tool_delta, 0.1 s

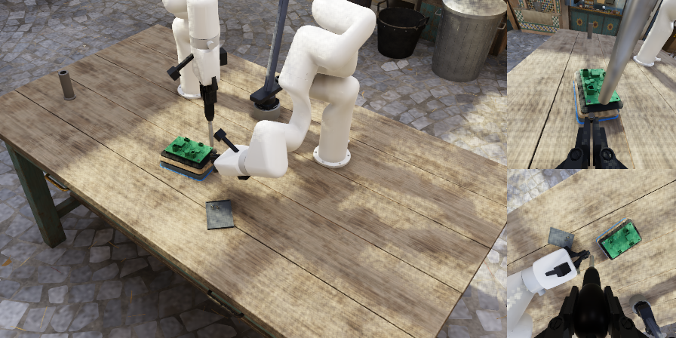R -128 780 1236, 0 100 -1, -43 1 90, 34. L -109 1004 1208, -63 46 62, 65 -13 75, 3. Camera 1878, 0 65 76, 100 0 0

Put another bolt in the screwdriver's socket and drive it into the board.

R500500499500500500477 L504507505500509513498
